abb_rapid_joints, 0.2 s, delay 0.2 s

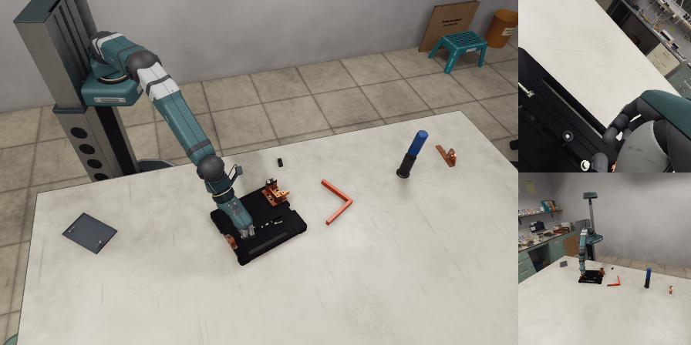R joints 51 68 55 19 4, 557 -582 58, 5 1 -100, 59 -81 2, 7, tips 18 31 106, 18 63 108, 6 44 74. Torso joints 606. Base. Camera 606 -1180 1047, 0 65 -76, 100 1 0
MoveAbsJ [50.8,67.7,55.2,19.0,3.8], vmax, fine, tool0;
g_MoveTo 6.6;
Set_thumb [18.0,31.4,106.0];
Set_index [18.1,62.5,108.1];
Set_middle [6.0,43.5,74.2];
Set_torso [605.9];
Set_base [0.0,0.0,0.0];

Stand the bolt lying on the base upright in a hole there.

MoveAbsJ [50.8,64.7,56.0,21.1,3.8], vmax, fine, tool0;
g_MoveTo 5.4;
Set_thumb [18.0,32.4,106.9];
Set_index [18.0,62.2,108.0];
Set_middle [5.8,43.9,73.8];
